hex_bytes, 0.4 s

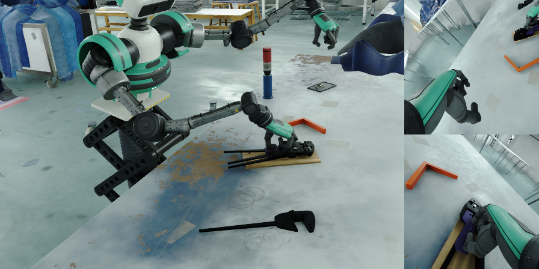R 206 694 1286, -1 99 12, 100 0 4, 13, tips 17 28 106, 17 66 108, 6 44 72, -10 40 63, -22 39 58. L 450 479 1706, 0 100 2, -51 -2 86, 27, tips 16 -18 107, 16 -76 107, 6 -44 74, -10 -40 66, -21 -39 60. Base. Camera 720, -4 43 90, 100 9 0

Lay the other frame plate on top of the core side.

8297F569B800800800DE58008008008008008008007FC80D800800800800800800800800800800800800B94800800800800800800800800800800800800800800800800800800
